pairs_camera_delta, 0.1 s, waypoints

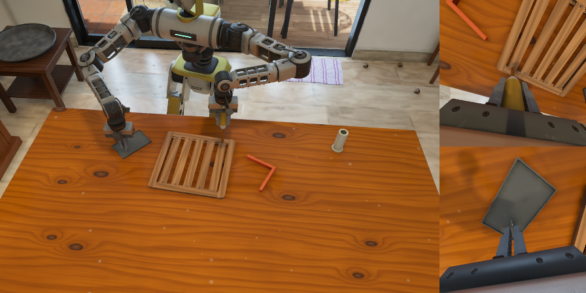R -407 -5 1479, 0 65 76, 100 1 -2, 6. L 13 -101 1417, 0 65 76, -100 1 -2, 31. Base. Camera 1171, 0 -64 -77

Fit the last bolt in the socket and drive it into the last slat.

R: position x=+0 y=+0 z=+0 grip=+1 | L: position x=+0 y=+0 z=+2 rotation rx=+0.3 ry=-0.3 rz=+0.2 grip=-10 | base forward=+0 left=+0 turn_left=+0.0
